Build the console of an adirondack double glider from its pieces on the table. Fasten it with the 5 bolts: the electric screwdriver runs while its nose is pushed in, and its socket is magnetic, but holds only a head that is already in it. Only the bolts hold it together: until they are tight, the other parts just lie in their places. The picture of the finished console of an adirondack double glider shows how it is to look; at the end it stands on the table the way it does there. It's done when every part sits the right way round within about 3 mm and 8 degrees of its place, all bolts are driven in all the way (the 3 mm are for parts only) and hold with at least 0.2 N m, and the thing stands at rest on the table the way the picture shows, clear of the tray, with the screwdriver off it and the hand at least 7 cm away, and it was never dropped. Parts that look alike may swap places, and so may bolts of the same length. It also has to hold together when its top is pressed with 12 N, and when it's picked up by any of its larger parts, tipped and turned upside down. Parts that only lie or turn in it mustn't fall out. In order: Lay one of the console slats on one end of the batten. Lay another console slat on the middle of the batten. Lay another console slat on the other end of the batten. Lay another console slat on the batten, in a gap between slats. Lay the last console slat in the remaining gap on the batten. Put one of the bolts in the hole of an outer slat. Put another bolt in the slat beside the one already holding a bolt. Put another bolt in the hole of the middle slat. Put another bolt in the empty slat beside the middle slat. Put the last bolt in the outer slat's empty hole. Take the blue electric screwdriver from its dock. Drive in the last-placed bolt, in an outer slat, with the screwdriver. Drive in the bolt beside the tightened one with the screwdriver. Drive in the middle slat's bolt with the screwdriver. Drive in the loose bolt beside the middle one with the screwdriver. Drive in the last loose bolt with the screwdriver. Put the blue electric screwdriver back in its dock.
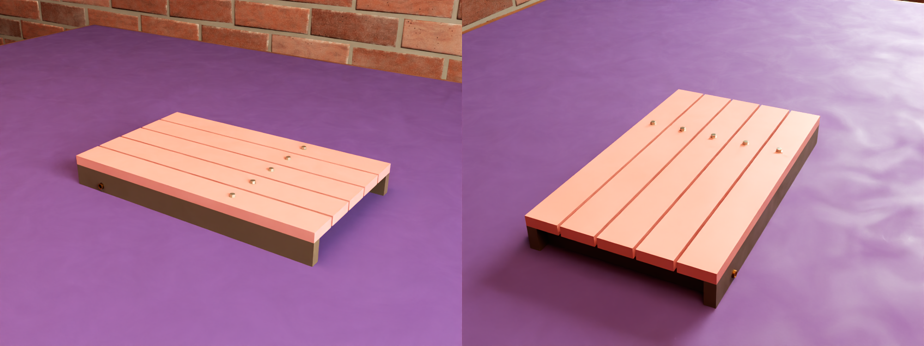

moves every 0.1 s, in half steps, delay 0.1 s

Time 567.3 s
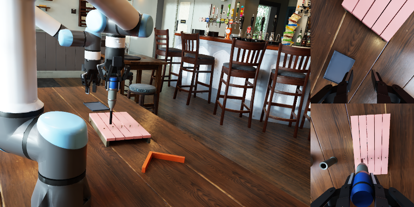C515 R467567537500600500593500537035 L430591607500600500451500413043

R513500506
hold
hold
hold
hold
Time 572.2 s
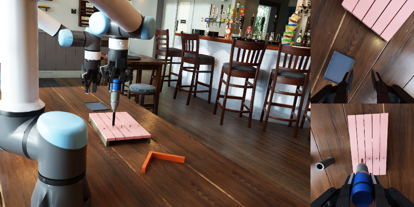C515 R469569538500600501593500537035 L430591607500600500451500413043

R500512500
R500514500
R500510500500500500500
R498508499
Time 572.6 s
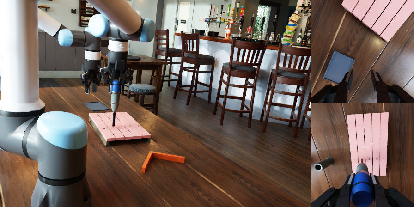C515 R469570538500600501593499537035 L430591607500600500451500413043

R496510498
R496512500
hold
hold
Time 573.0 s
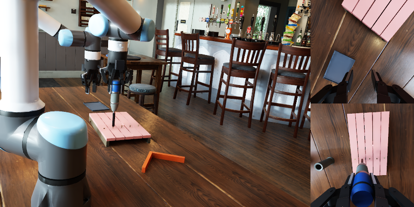C515 R469570538500600500593500537035 L430591607500600500451500413043

R501510498
hold
R500508500
R500510500
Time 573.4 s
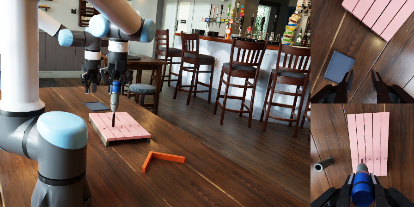C515 R469571538500600501593500537035 L430591607500600500451500413043

R500510500
R500510500
hold
R500512500
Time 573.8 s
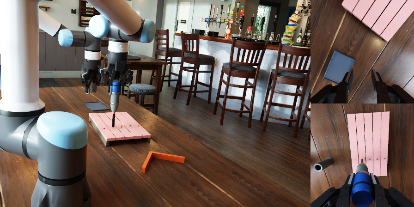C515 R469571538500600501593500537035 L430591607500600500451500413043

hold
hold
hold
hold
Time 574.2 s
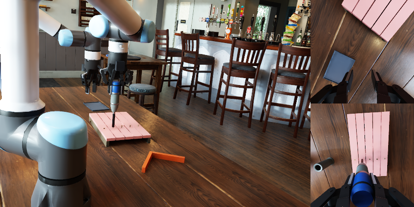C515 R469571538500600500593500537035 L430591607500600500451500413043

hold
hold
hold
hold
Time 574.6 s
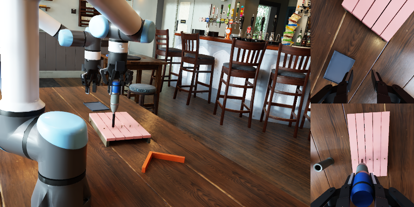C515 R469572538500600501593500537035 L430591607500600500451500413043

R499512497
hold
hold
R500512500
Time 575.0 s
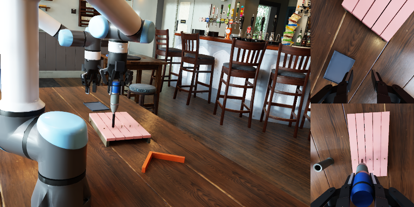C515 R469572538500600501593500537035 L430591607500600500451500413043

hold
hold
hold
hold
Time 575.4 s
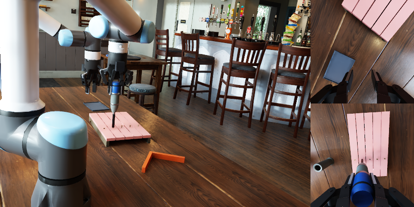C515 R469572538500600501593500537035 L430591607500600500451500413043

hold
hold
hold
R500512500
